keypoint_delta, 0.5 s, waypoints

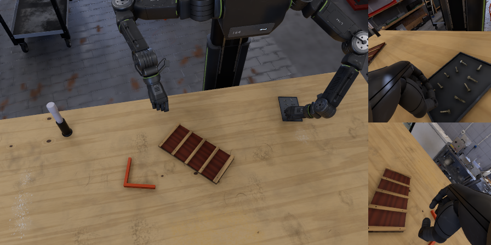R -77 948 697, 0 100 0, 43 0 -90, 12, tips 14 22 90, 14 56 92, 5 36 62, -8 34 55, -18 33 50. L 526 1185 824, 8 96 27, 97 -1 -23, 0, tips 15 -32 90, 16 -43 91, 6 -37 56, -8 -35 50, -18 -34 45. Base. Camera 1200, 1 84 55, 100 -1 0

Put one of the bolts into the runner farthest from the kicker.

R500500500t500500500i501501500m500500500l500500500 L501486499499500501499500501t500497499i501503498m500500500r500500500l500500500 B500500500
